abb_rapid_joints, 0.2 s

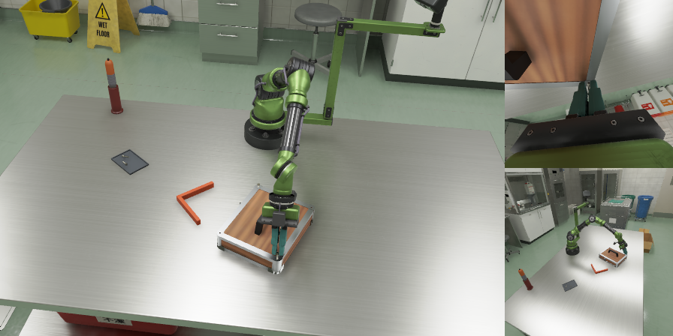R joints -25 48 -27 77 21 37 -15, 614 82 79, 48 2 -88, 8 99 7, 8. Camera 1494 81 1092, -76 -7 -64, -11 99 3
MoveAbsJ [-25.1,48.3,-27.0,77.1,20.8,37.3,-14.6], vmax, fine, tool0;
g_MoveTo 8.2;

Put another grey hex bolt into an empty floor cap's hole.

MoveAbsJ [-25.2,48.6,-27.1,76.8,20.4,38.2,-14.6], vmax, fine, tool0;
g_MoveTo 0.3;
